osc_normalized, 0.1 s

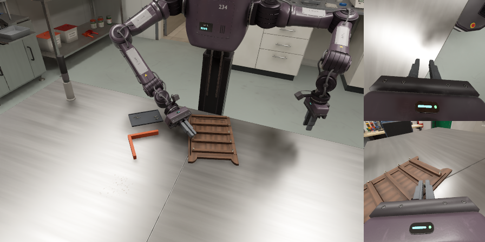R 507 41 798, 42 82 -37, 89 -46 0, 6. L 327 492 849, 1 0 -100, -95 -31 -1, 24. Base. Camera 1314 248 1490, -76 -24 -60, -33 94 4

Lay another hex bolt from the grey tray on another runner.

[0.000, 0.000, 0.000, 0.000, 0.000, 0.000, 0.62, 0.000, 0.000, 0.000, 0.000, 0.000, 0.000, 0.56, 0.000, 0.000, 0.000]
